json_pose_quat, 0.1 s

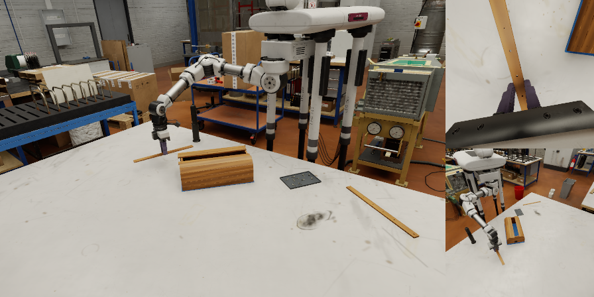R 747 -240 64, 0 0 -100, 6 100 0, 21. Base. Camera 1156 1006 661, -47 -77 -42, -84 54 -5
{"arm": {"position": [0.747, -0.240, 0.064], "rotation": [0.001, 0.031, 1.000, -0.001], "gripper": 0.021}, "base": [0.000, 0.000, 0.000]}

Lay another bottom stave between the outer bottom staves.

{"arm": {"position": [0.747, -0.240, 0.114], "rotation": [0.000, 0.032, 1.000, 0.000], "gripper": 0.017}}
